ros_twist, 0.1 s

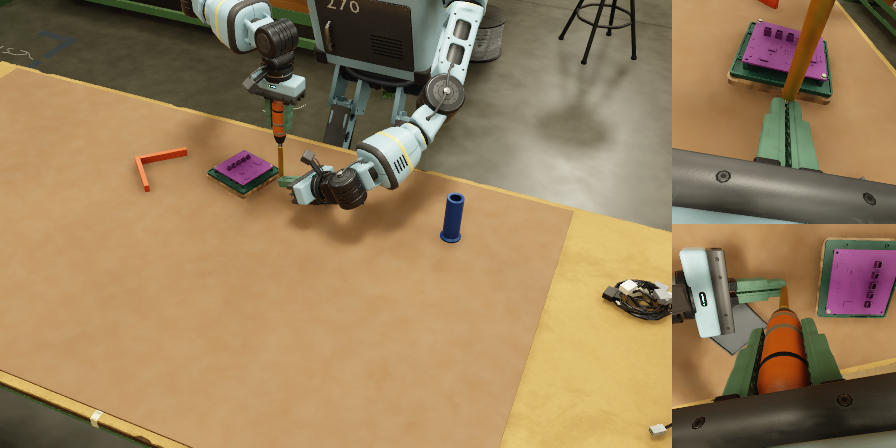R 524 -27 211, 0 0 -100, -6 -100 0, 31. L 527 -17 54, -28 -89 -37, -95 30 0, 2. Base. Camera 1856 671 1161, -71 -30 -64, -40 92 2

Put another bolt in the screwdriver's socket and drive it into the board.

right_twist: {linear: {x: 0.000, y: 0.000, z: 0.000}, angular: {x: 0.00, y: 0.00, z: 0.16}}
right_gripper: {position: 0.000}
left_twist: {linear: {x: 0.000, y: 0.000, z: 0.000}, angular: {x: 0.00, y: 0.00, z: 0.00}}
left_gripper: {position: 0.000}
cmd_vel: {linear: {x: 0.000, y: 0.000}, angular: {z: 0.00}}
